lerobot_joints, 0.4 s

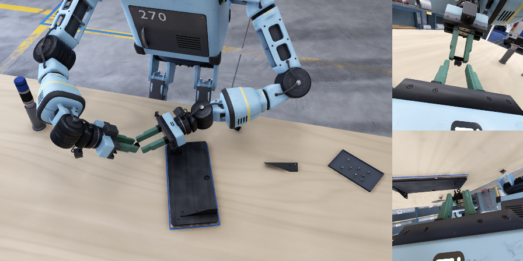R joints 83 12 -67 54 -71 89 -95, 504 -7 114, -48 60 -64, -77 -63 -1, 24. L joints 52 39 -71 107 -38 -14 -99, 482 19 104, 63 -76 -16, -77 -64 -1, 38. Torso joints 453. Base. Camera 1184 347 959, -67 -15 -72, -23 97 1
{"right_j1.pos": 82.6, "right_j2.pos": 12.4, "right_j3.pos": -67.0, "right_j4.pos": 54.1, "right_j5.pos": -71.1, "right_j6.pos": 88.7, "right_j7.pos": -95.2, "right_grip.pos": 22, "left_j1.pos": 52.0, "left_j2.pos": 38.8, "left_j3.pos": -71.1, "left_j4.pos": 107.3, "left_j5.pos": -38.2, "left_j6.pos": -13.6, "left_j7.pos": -98.5, "left_grip.pos": 35, "t1.pos": 453.3, "forward.pos": 0.0, "left.pos": 0.0, "turn_left.pos": 0.0}

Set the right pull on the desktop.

{"right_j1.pos": 82.6, "right_j2.pos": 12.4, "right_j3.pos": -67.0, "right_j4.pos": 54.1, "right_j5.pos": -71.1, "right_j6.pos": 88.7, "right_j7.pos": -95.2, "right_grip.pos": 18, "left_j1.pos": 49.8, "left_j2.pos": 45.7, "left_j3.pos": -69.8, "left_j4.pos": 114.8, "left_j5.pos": -38.3, "left_j6.pos": -14.2, "left_j7.pos": -97.8, "left_grip.pos": 35, "t1.pos": 453.3, "forward.pos": 0.0, "left.pos": 0.0, "turn_left.pos": 0.0}
